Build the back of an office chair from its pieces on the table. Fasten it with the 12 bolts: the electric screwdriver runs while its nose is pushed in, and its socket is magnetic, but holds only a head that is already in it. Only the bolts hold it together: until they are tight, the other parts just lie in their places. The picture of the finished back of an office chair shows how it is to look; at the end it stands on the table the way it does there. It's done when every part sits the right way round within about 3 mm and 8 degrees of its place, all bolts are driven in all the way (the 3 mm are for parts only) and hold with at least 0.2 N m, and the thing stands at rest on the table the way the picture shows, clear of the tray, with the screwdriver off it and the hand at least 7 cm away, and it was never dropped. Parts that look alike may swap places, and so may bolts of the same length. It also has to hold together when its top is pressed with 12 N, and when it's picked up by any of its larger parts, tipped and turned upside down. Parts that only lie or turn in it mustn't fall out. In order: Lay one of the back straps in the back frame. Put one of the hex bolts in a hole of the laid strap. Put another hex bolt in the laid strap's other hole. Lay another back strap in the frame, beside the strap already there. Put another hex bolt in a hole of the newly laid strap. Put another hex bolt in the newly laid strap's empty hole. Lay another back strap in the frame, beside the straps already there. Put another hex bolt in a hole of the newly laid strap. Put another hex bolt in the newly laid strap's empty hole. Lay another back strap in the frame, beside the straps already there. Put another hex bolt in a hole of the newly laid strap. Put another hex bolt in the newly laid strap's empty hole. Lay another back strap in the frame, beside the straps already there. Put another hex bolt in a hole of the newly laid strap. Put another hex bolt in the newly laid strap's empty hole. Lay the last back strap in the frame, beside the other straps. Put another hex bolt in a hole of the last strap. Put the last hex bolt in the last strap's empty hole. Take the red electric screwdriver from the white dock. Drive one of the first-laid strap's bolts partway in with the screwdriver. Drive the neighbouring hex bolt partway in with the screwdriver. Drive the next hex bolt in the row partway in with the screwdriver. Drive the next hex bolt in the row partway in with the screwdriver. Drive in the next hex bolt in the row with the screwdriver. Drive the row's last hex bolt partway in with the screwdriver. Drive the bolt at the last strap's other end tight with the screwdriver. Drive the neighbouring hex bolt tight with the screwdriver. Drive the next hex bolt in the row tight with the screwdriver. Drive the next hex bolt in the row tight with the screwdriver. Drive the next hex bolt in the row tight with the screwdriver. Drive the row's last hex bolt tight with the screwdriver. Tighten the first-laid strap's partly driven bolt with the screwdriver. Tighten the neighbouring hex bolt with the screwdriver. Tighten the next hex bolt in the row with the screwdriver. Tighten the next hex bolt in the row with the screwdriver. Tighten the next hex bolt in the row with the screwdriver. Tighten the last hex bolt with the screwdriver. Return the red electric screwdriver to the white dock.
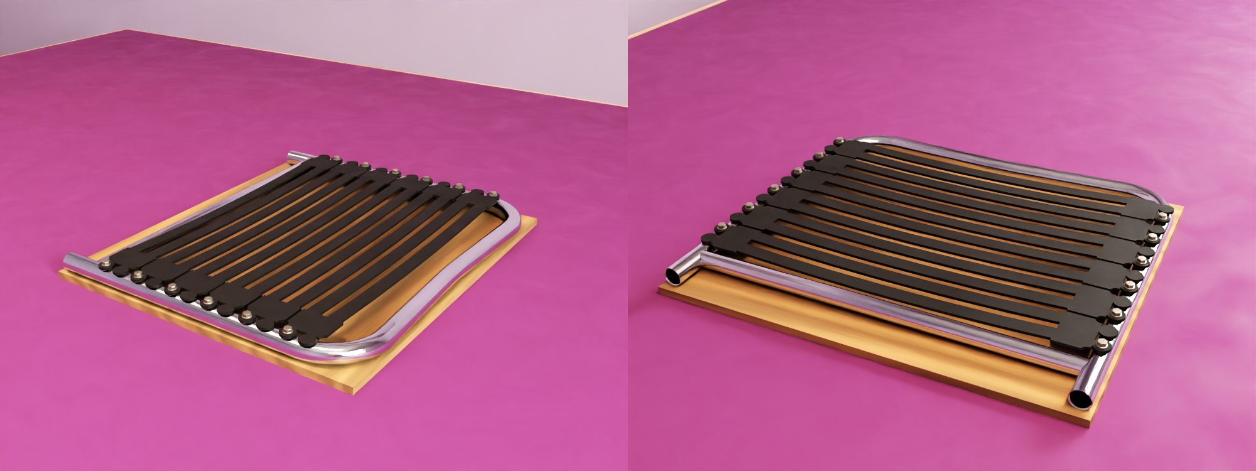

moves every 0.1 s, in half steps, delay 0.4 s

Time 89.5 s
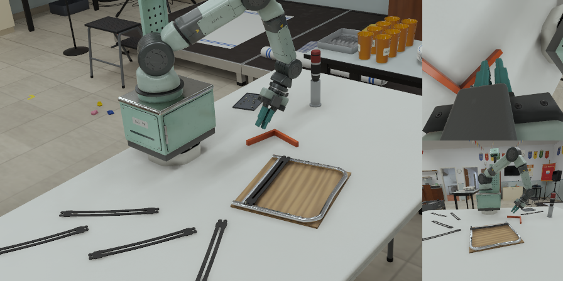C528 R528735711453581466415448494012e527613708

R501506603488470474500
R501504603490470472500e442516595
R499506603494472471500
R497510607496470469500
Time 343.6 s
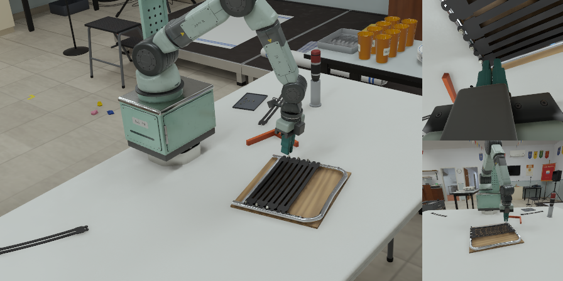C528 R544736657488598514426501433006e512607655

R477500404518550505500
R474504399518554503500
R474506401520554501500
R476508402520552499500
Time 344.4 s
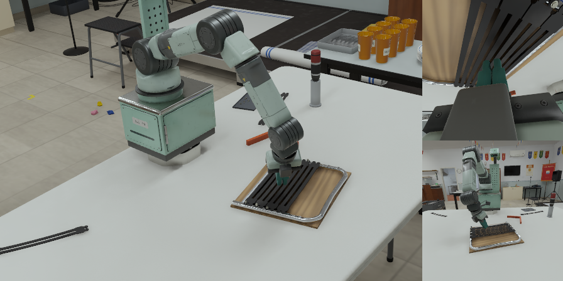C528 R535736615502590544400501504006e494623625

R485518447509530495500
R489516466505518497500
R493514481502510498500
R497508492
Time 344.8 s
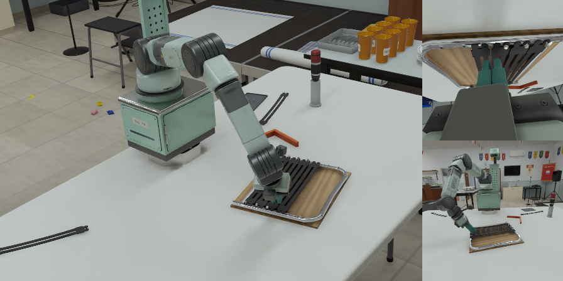C528 R529739596522583551408500539006e483635615

R500506500
hold
hold
hold
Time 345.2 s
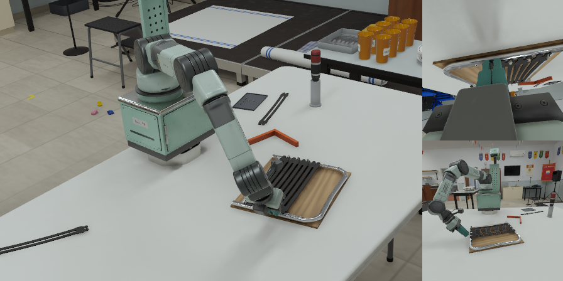C528 R527742590530581551414500551006e480640612

hold
hold
hold
hold
hold
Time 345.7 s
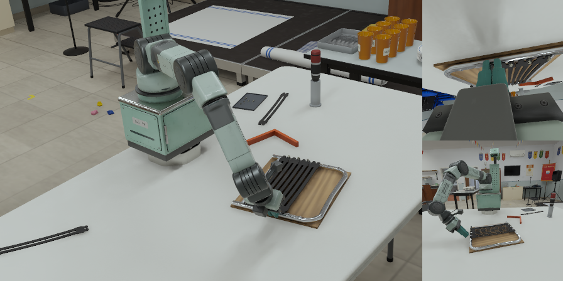C528 R527742590530581551414500551006e480640612

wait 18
R505504507
R512508516
R512508516
hold
hold
hold
hold
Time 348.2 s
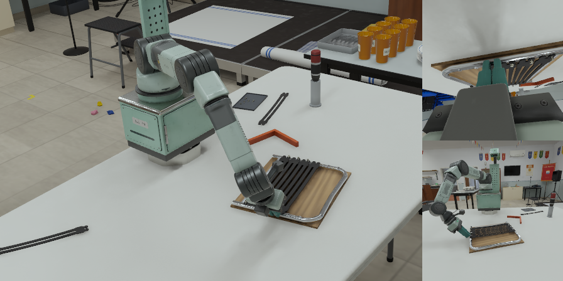C528 R529743592530581551414500550006e481640613

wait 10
R502500502
hold
hold
hold
hold
hold
hold
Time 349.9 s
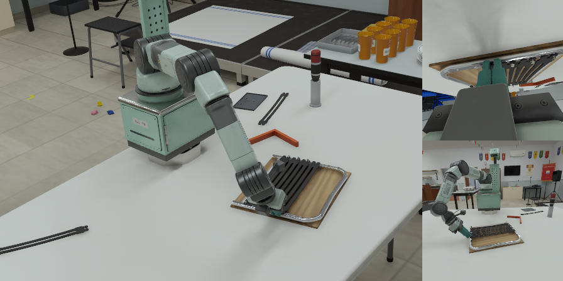C528 R529743592530581551414500551006e481639613

hold
hold
hold
hold
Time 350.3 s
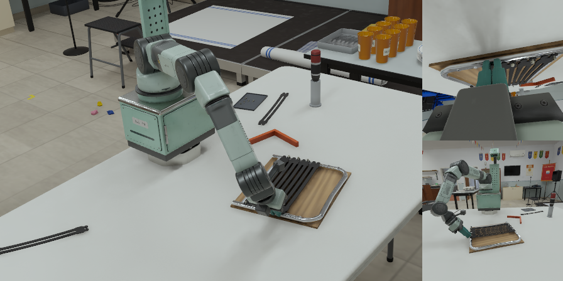C528 R529743592530581551414500551006e481639613

hold
hold
hold
hold
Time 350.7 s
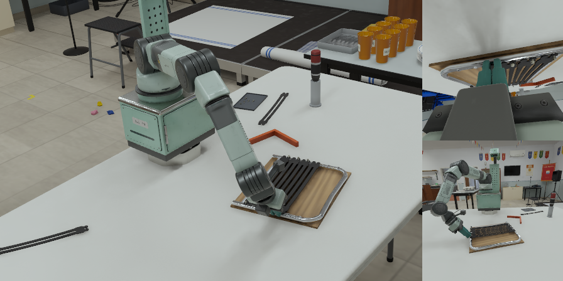C528 R529743592530581551414500551006e481639613

hold
R500504500
R500506500
hold
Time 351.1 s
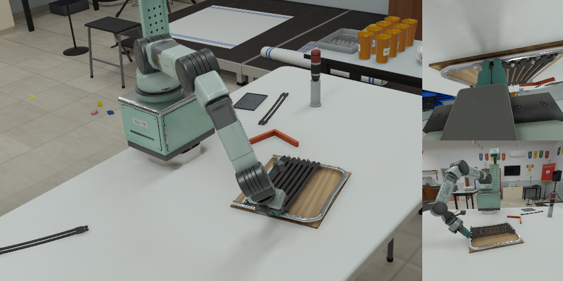C528 R529743592530581551414500551006e481639613

R500506502
hold
R500500500
hold
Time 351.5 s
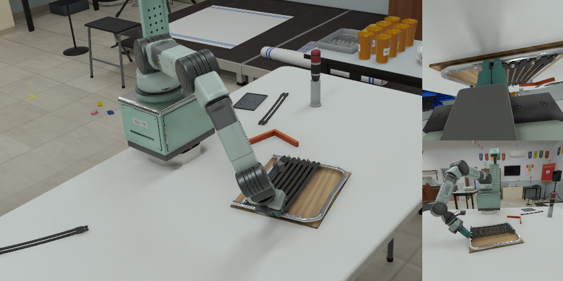C528 R529744592530581551414500550006e481640613

hold
hold
hold
hold
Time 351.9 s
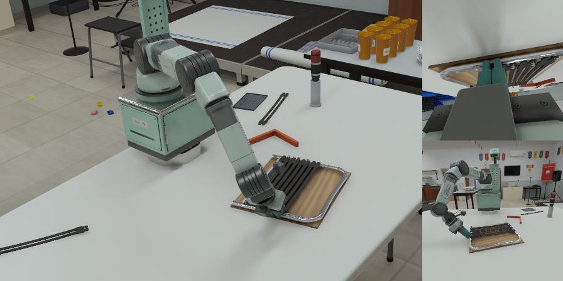C528 R529744593530581551414500551006e481640613

hold
hold
hold
hold
hold
R498500500
R496500499
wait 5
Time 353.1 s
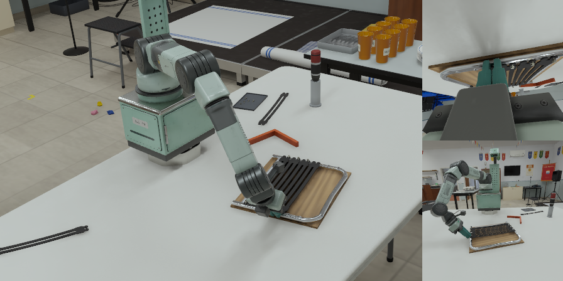C528 R529744592530581551414500550006e481640613

R500500500500500500505
hold
hold
hold
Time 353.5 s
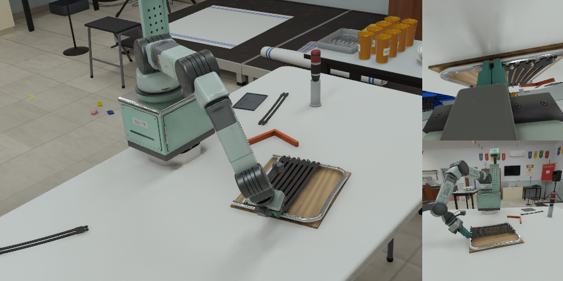C528 R529744592530581551414500551006e481640613

hold
hold
hold
hold
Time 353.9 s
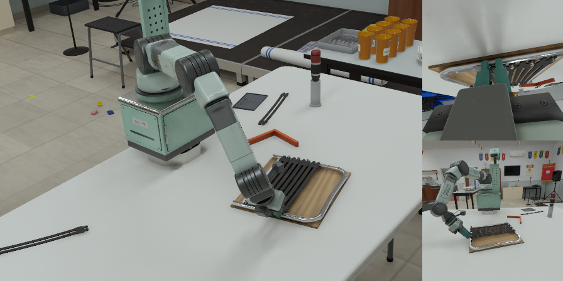C528 R529744592530581551414500550011e481640613

hold
hold
hold
hold
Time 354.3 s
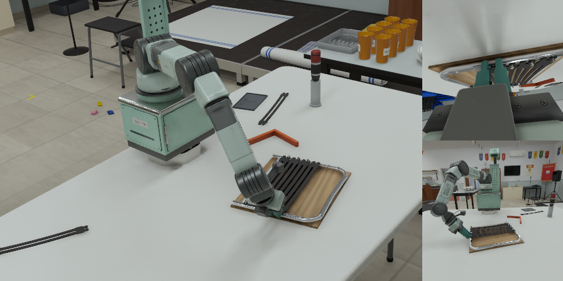C528 R529744592530581551414500550011e481640613

hold
hold
hold
hold
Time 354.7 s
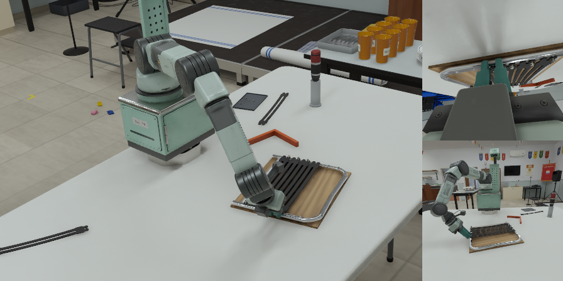C528 R529744592530581551414500551011e481640613

hold
hold
hold
hold
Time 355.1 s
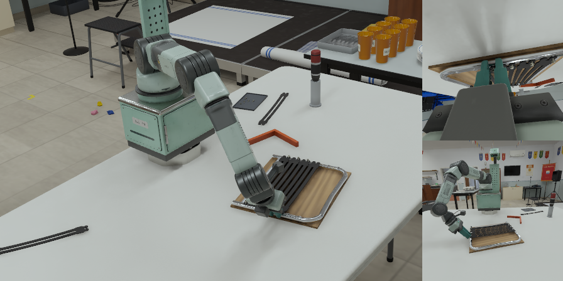C528 R529744592530581551414500551011e481640613

hold
hold
hold
hold
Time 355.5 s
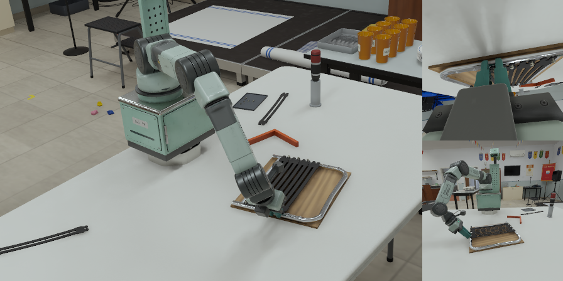C528 R529744592530581551414500551011e481640613

hold
hold
hold
hold
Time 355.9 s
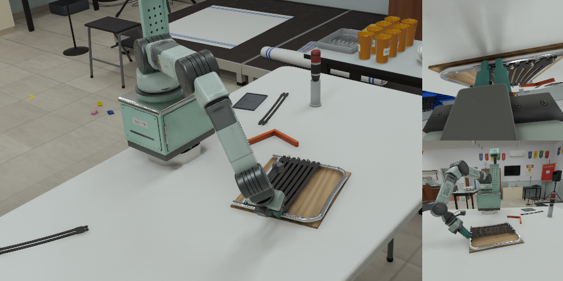C528 R529744592530581551414500551011e481640613

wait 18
R500496502
R501490504
R504482513
R508476525
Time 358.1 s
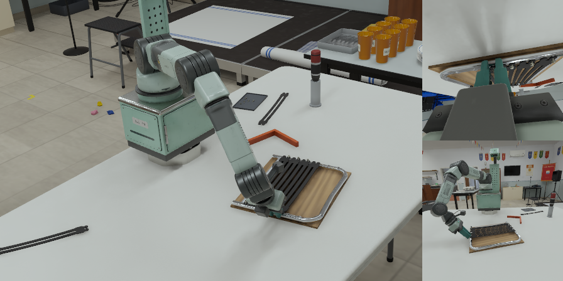C528 R529744592530581551414500550011e481640613

R516474547500502500500
R523476568500504500504
R528478587500504500500
R529482595500504500500
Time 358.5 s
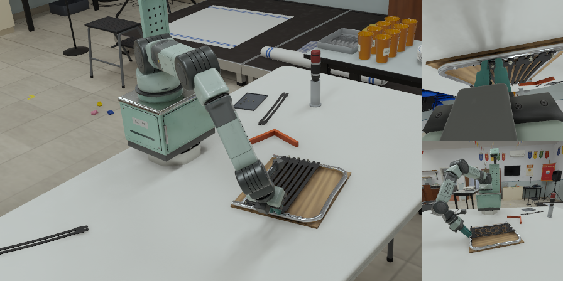C528 R529741595530581551414500551011e481635614

R530488601
R528490599500504500497
R528492599
R526494603502504500500
